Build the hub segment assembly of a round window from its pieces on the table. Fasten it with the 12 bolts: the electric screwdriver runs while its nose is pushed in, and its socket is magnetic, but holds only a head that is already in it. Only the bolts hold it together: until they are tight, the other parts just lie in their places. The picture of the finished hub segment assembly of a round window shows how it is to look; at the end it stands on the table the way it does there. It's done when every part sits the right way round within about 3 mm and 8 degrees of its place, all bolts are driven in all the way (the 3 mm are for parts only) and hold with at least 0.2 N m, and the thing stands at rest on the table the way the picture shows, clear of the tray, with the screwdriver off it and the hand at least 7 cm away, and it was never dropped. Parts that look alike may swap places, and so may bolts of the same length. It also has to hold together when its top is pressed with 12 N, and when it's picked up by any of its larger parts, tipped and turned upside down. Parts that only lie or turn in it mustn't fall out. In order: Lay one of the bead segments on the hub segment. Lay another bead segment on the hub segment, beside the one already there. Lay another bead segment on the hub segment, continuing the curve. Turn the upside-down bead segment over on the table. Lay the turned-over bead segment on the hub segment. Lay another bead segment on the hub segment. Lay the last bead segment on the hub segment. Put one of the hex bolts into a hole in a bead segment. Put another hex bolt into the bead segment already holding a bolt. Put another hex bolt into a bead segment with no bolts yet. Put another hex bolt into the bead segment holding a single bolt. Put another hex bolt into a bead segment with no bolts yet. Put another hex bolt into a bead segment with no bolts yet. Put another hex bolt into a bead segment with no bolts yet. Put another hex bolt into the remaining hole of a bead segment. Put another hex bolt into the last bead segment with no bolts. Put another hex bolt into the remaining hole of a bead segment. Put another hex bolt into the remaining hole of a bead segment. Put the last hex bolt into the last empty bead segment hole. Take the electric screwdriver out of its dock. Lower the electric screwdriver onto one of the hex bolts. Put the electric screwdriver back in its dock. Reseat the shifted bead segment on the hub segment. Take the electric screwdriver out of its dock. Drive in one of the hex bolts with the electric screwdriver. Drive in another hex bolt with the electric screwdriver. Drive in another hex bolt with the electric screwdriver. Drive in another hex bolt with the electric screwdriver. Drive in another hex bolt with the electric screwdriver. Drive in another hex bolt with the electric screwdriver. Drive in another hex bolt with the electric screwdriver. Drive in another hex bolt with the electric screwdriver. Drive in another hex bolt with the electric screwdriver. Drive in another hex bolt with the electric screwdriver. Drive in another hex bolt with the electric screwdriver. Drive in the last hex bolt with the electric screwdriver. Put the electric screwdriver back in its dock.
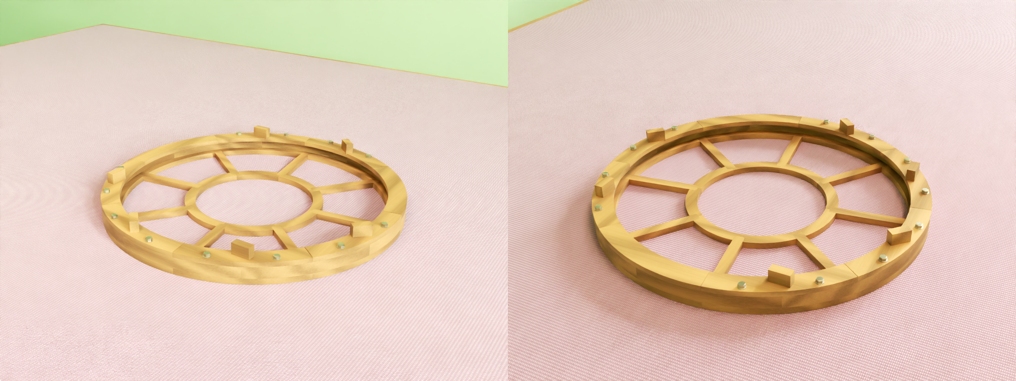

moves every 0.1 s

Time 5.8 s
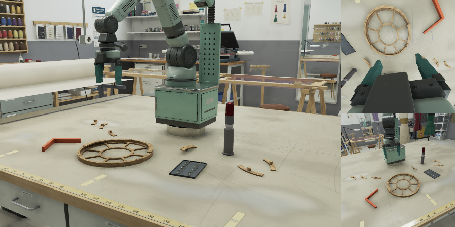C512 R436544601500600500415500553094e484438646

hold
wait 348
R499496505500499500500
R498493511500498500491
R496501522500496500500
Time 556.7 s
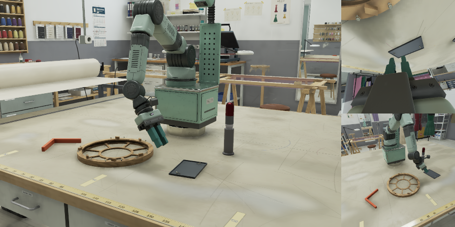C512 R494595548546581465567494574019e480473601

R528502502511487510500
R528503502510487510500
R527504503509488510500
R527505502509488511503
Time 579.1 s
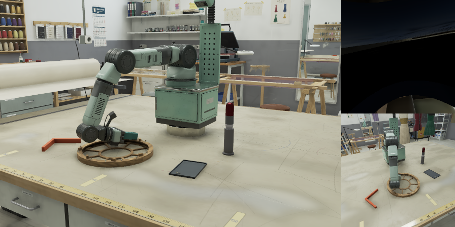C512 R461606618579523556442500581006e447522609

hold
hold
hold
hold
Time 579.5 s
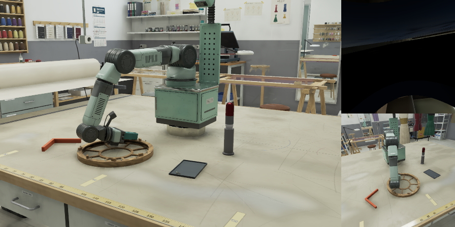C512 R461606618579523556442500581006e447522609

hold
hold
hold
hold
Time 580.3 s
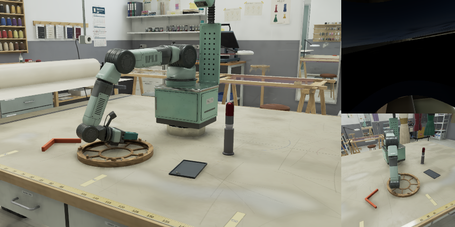C512 R461606618579523556442500581006e447522609

hold
hold
R500501500
R500501500500500500514
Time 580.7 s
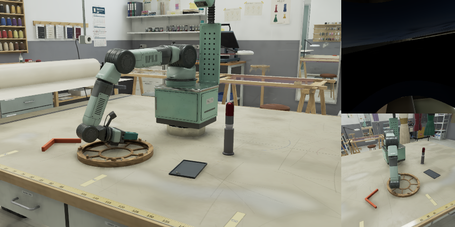C512 R461606618579523556442500581006e447522609

R500501500500500500505
hold
hold
hold
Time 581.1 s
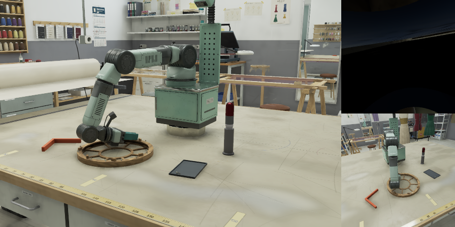C512 R461607618579523556442500581011e447522609

hold
hold
hold
hold
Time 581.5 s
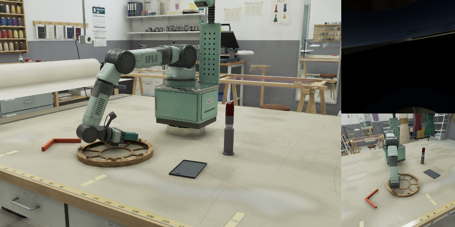C512 R461607618579523556442500581011e447522609

hold
hold
hold
hold
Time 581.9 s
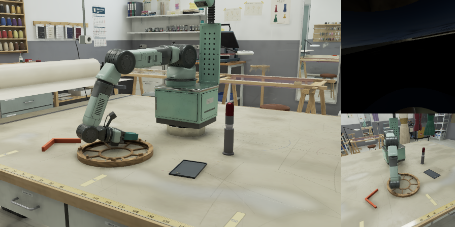C512 R461607618579523556442500581011e447522609

hold
hold
hold
hold
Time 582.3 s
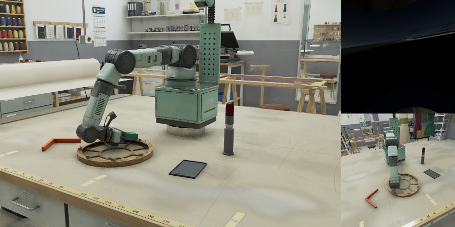C512 R461607618579523556442500581011e447522609

hold
hold
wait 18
R501494499500499501500
R502485497499497501500
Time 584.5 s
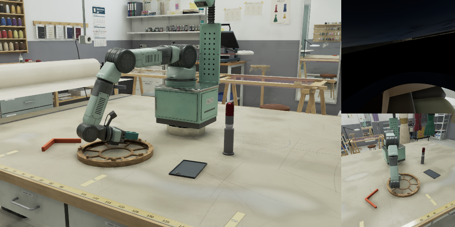C512 R461605618579524557441500581011e447521609

R505481491497493503500
R509483484496488506500
R512487480494485507500e530473477
R512489479493483507504
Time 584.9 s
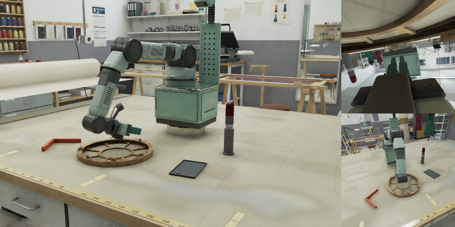C512 R465599611565534568428500569011e455510602

R512491480493483507500
R513492479493483507500
R513494478492483506500
R512496478492483506500
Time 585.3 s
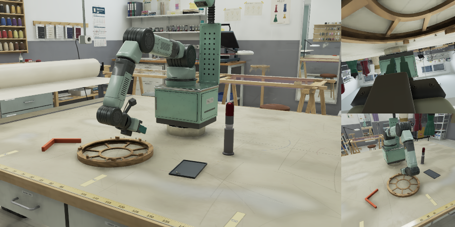C512 R470596603544547577413499550015e468501595

R512497479492483505500
R513497479491482505503
R512498479491483504500
R511499478490483504500
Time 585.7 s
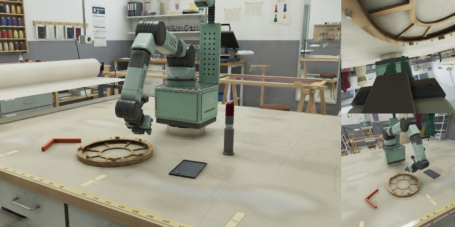C512 R475595594520559578404498527018e481494591

R510500478491484503497
R512499477490483503500
R512500477490483502500
R511499478490483502500
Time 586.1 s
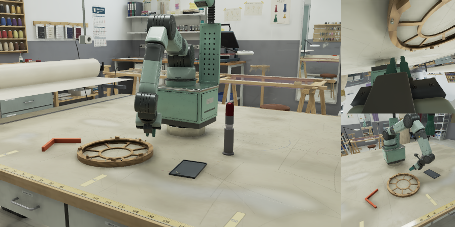C512 R480595584500570571400496503015e491489589

R511500478490483501500
R511501478490483501500
R511502478489483500500
R510502478489483499505
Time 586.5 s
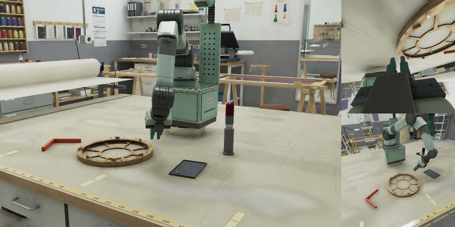C512 R484595575483580558402494479015e500484590

R510501477490483499500
R510501477490483499500
R510501478490483498497
R510502477490484497500
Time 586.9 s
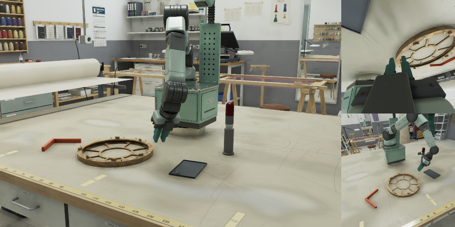C512 R488596565473587540410492457019e505480591

R511503475490483496500
R512503475490483496500
R511503476491483495500
R510504477491483495500
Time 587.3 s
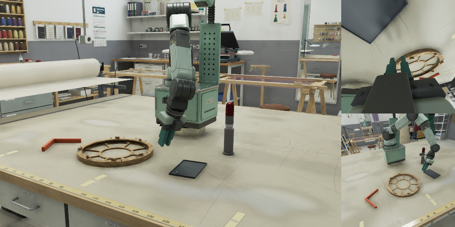C512 R493597555471593521422490438017e508477592

R510505477491483494500
R511505476491483494500
R509506475492484493500
R510507475492484493500
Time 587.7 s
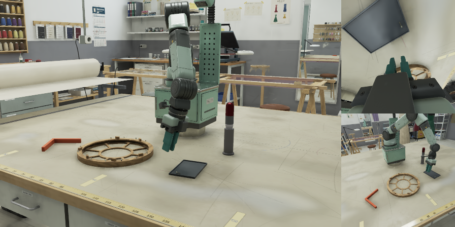C512 R497599545477597504438488422017e506477592

R510509475493483492500
R512511475493483492500
R510514476494485492500
R510517478494486492500
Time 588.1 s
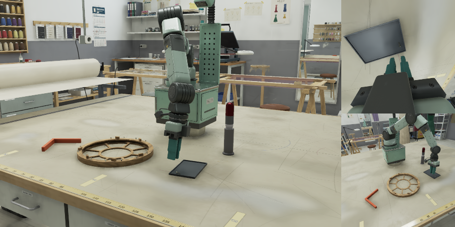C512 R502604535489599491457487411017e500481591

R506518484496489494500
R504518490498493497500
R502513495499497498500
R502506498499499499500
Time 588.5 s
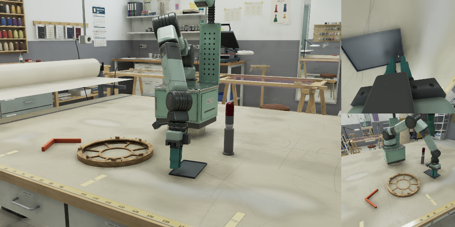C512 R503610531495599487464486408017e496488588

R500501500
hold
hold
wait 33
R500500499500500500494
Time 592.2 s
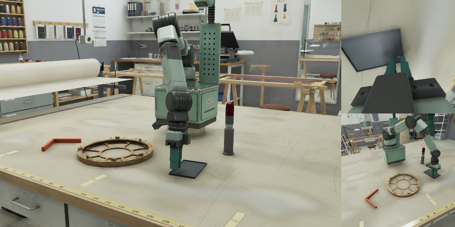C512 R503611531494599486464485408017e496488588

R500502499
R500504498
R500505498
R500504498
